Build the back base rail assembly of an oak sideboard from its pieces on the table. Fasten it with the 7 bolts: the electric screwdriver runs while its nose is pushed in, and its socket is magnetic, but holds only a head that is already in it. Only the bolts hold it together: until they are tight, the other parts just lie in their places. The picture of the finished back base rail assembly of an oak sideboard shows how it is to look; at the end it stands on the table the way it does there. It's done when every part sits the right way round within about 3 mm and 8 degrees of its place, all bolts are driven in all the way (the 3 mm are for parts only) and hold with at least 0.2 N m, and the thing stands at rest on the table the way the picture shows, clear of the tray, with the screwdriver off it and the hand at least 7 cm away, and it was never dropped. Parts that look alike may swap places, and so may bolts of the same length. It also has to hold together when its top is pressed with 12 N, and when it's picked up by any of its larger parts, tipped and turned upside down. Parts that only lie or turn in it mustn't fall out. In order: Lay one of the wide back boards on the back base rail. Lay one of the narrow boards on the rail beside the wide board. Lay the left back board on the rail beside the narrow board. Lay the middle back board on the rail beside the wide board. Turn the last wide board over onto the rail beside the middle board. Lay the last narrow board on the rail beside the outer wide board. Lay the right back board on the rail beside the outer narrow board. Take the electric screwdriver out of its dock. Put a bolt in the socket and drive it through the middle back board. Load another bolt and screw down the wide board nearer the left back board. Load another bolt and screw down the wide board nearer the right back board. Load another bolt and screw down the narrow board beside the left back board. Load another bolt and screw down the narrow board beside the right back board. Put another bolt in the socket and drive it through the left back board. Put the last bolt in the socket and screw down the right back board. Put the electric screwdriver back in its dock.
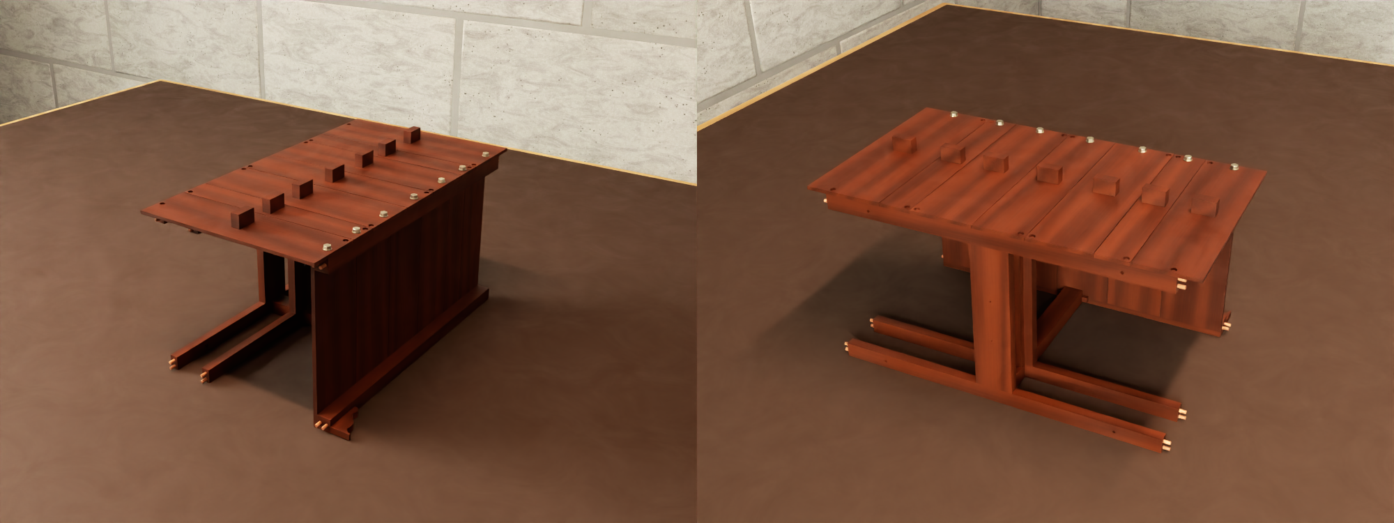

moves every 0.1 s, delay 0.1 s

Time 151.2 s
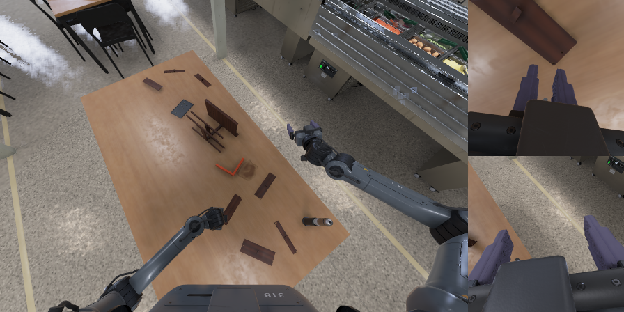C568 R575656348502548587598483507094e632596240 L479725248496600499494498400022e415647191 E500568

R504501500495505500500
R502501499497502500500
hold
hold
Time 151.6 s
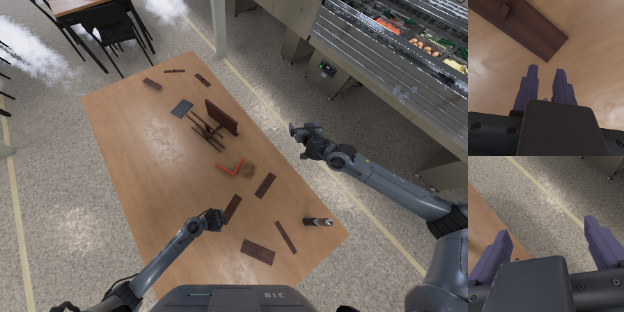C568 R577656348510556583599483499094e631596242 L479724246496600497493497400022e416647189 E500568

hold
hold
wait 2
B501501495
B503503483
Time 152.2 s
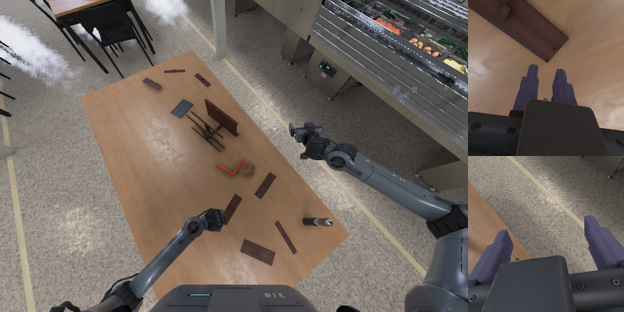C568 R578656348510556582599483499094e631596242 L479724246496600497492497400022e416647190 E500568

B505505468
B507507454
B508509443
B509511435
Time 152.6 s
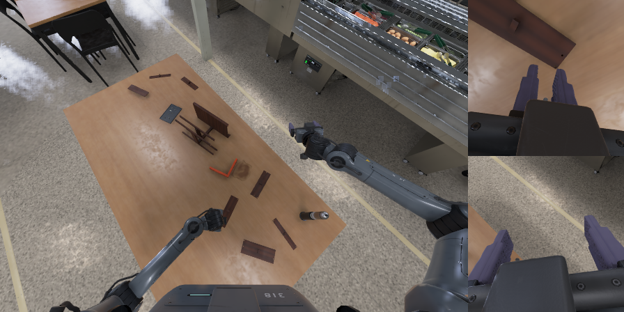C568 R580653351513556582599483495094e629593243 L478721253495600497489497401022e412644199 E500568

B510511430
B511511429
B511511432
B510510439
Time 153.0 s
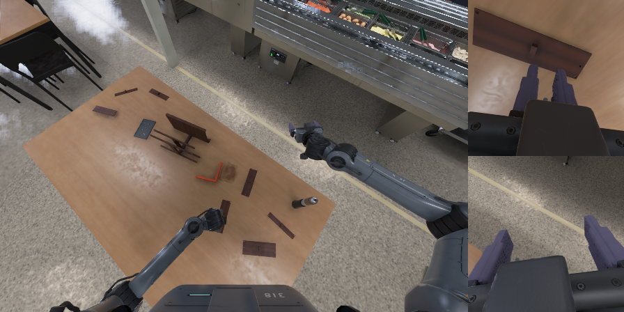C568 R582657349512556582599483497094e632597245 L481725250495600497490497401022e417648191 E500568

B508508448
B506506459
B503504473
B501502489
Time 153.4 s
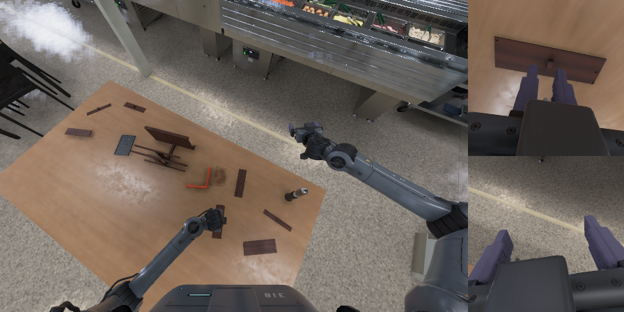C568 R581658351510556582599484499094e634598245 L483726250495600497492497400022e419649193 E500568

hold
hold
hold
hold
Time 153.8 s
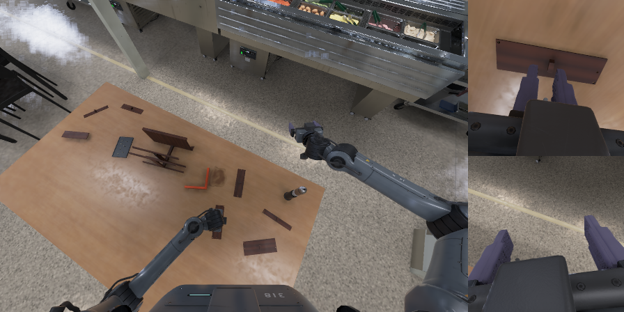C568 R576656350509556582599483500094e630595244 L479724247496600497494497400022e416647189 E500568

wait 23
L500501500
L499504499
L498508498
L497513497
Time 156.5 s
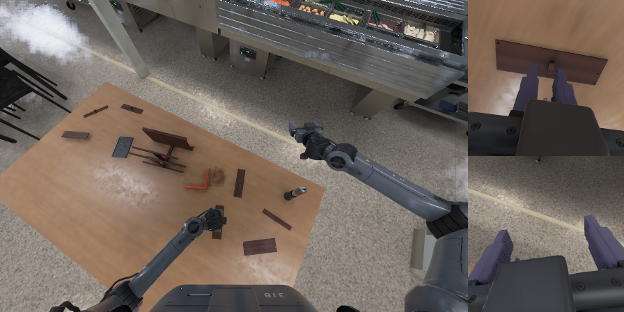C568 R576656350509556582599483500094e630595244 L478725247496600497494497400022e415646190 E500568

L497516496
L498517496500499500500
L499515497
L499512499
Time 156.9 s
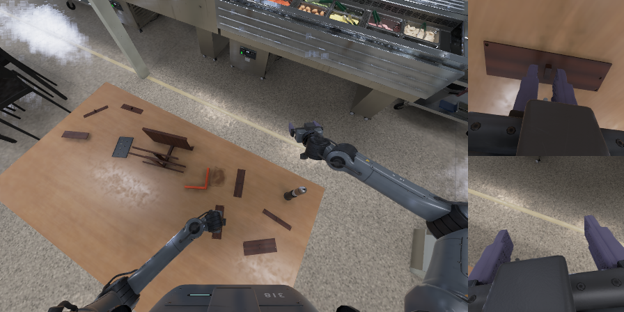C568 R576656350509556582599483500094e630595244 L478731245495600497494497400022e413646193 E500568

L499508499
L499504500
L499502500
hold
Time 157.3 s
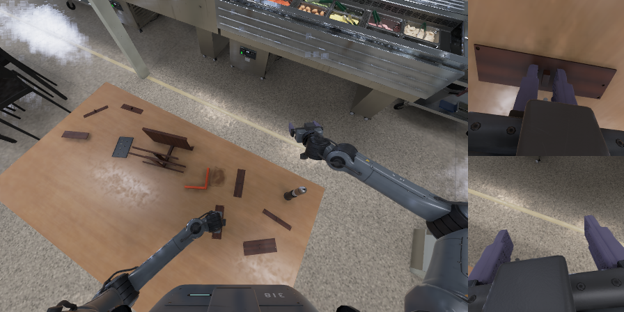C568 R576656350509556582599483500094e630595244 L477735245496600497495497400022e412646194 E500568

hold
L501500500500500500478
hold
hold
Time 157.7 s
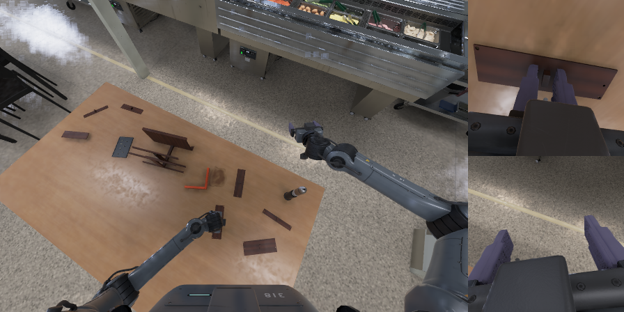C568 R576656350509556582599483500094e630595244 L477735245496600497495497400022e412646194 E500568

hold
hold
hold
hold
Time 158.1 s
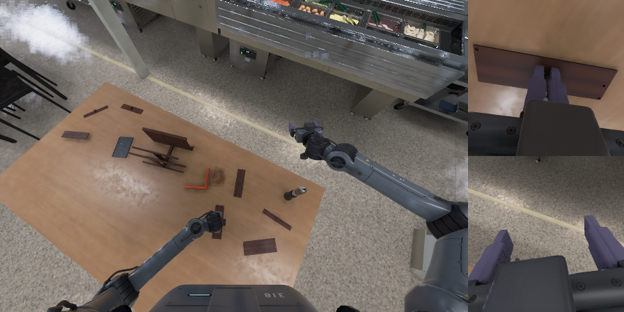C568 R576656350509556582599483500094e630595244 L477735245496600497495497400007e412646194 E500568

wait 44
L499497500
L499493500
L500486500
L501478500
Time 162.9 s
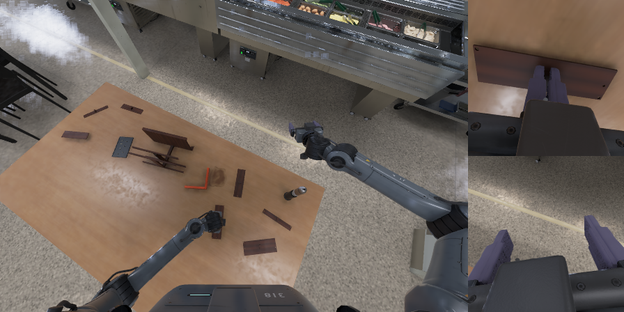C568 R576656350509556582599483500094e630595244 L477733245496600497495497400007e412646193 E500568

L497472503501498500500
L491469509502495501500
L484470517503491501500
L480472524505488501500
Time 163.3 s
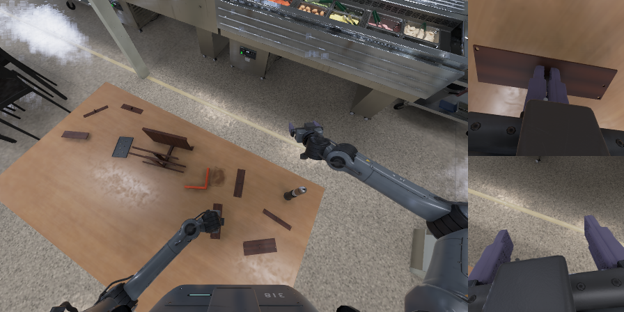C568 R576656350509556582599484500094e630595244 L474721248495600499500499400007e414645185 E500568

L476474528506486502500
L473476531506485502500
L474477531506484501500
L477479530506483501500
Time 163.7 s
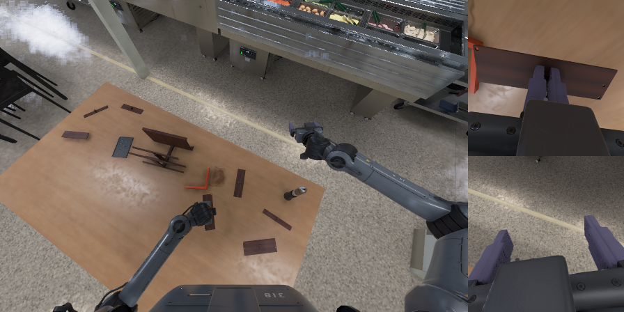C568 R576656350509556582599484500094e630595244 L465711259493600505518506402007e415645183 E500568

L478481529506483501500
L478482529506483501500
L478484527506483501500
L479485525506483500500
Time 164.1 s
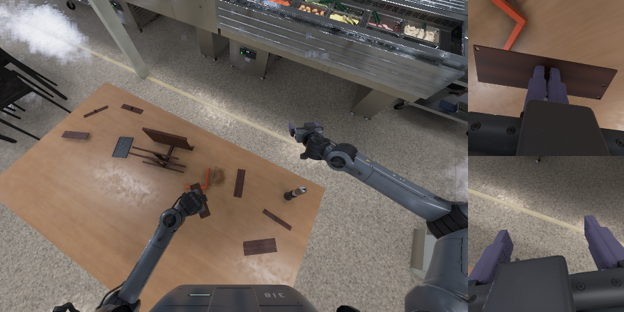C568 R576656350509556582599483500094e630595244 L455702271490599512543515411007e416646185 E500568

L479485524506483500500
L480486522505483500500
L480487520505484501500
L480488518506484500500
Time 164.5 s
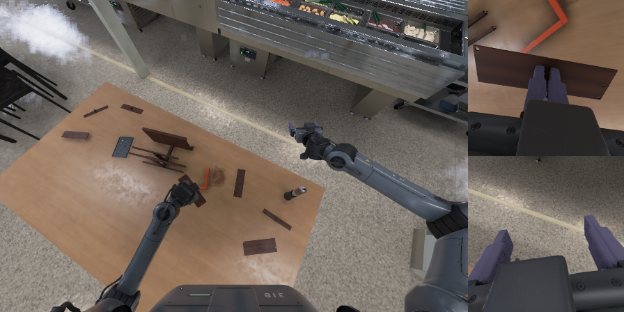C568 R576656350509556582599483500094e630595244 L446696282486598517564522427007e415646189 E500568

L480489517506483500500
L480490518505483500500
L482490518505484500500
L482490517506484500500
